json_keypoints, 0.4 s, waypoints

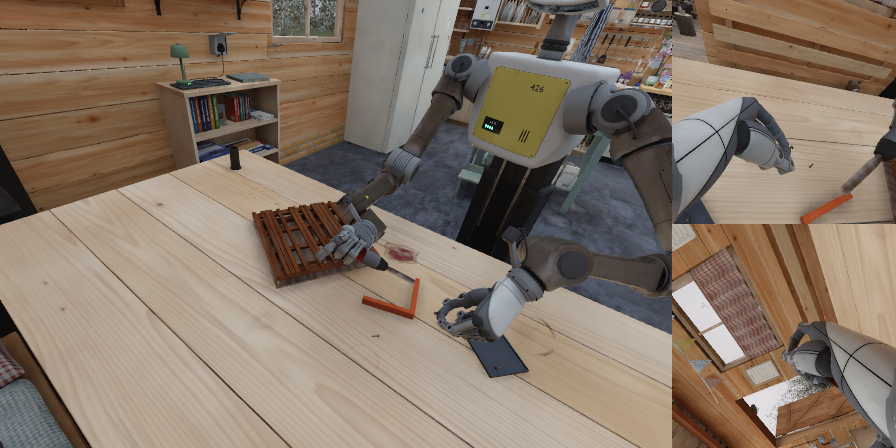R 797 127 271, 26 57 78, 89 16 -42, 0, tips 25 82 121, 25 85 103, 5 45 78, -12 38 71. L 684 292 134, 31 -65 -70, -83 -54 13, 0, tips 19 -45 122, 20 -56 123, 7 -48 69, -11 -46 61. Base. Camera 1104 475 605, -50 -65 -57, -83 55 9
{"right": {"points": [765.4, 59.4, 177.2, 788.1, 125.6, 275.2, 806.0, 128.9, 266.8], "thumb": [24.8, 81.6, 120.8], "index": [25.2, 85.1, 102.5], "middle": [5.4, 45.1, 77.6], "ring": [-11.9, 37.6, 71.3]}, "left": {"points": [647.3, 369.1, 217.5, 675.9, 286.2, 135.0, 692.5, 297.0, 132.3], "thumb": [18.7, -44.9, 122.4], "index": [20.0, -56.5, 123.0], "middle": [6.8, -48.3, 68.5], "ring": [-10.7, -46.0, 61.5]}, "base": [0.0, 0.0, 0.000]}

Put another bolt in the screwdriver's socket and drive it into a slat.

{"right": {"points": [765.9, 58.7, 178.0, 787.8, 125.1, 276.1, 806.8, 128.5, 267.3], "thumb": [28.6, 96.9, 108.8], "index": [25.0, 78.8, 101.8], "middle": [5.0, 45.7, 73.9], "ring": [-12.4, 40.6, 68.8]}, "left": {"points": [644.0, 364.1, 217.5, 672.5, 281.2, 135.0, 689.2, 292.1, 132.3], "thumb": [18.7, -47.8, 121.4], "index": [20.6, -52.6, 120.9], "middle": [6.7, -48.5, 69.3], "ring": [-10.6, -46.0, 61.4]}}
